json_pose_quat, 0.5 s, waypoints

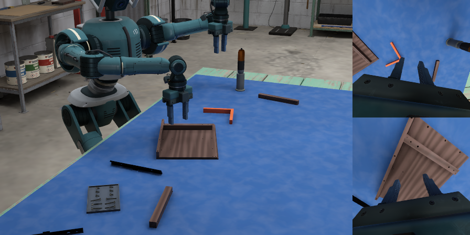R 526 -68 85, 0 1 -100, 4 100 1, 60. L 375 328 256, 0 0 -100, -1 100 0, 36. Base. Camera 1747 -1204 747, -68 63 -37, 68 73 -1
{"right": {"position": [0.526, -0.068, 0.085], "rotation": [0.002, 0.018, 1.000, 0.005], "gripper": 0.060}, "left": {"position": [0.375, 0.328, 0.256], "rotation": [0.001, 0.004, -1.000, 0.001], "gripper": 0.036}, "base": [0.000, 0.000, 0.000]}

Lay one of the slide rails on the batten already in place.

{"right": {"position": [0.559, -0.158, 0.101], "rotation": [0.001, 0.453, 0.892, 0.005]}, "left": {"rotation": [0.000, 0.004, -1.000, 0.002]}}
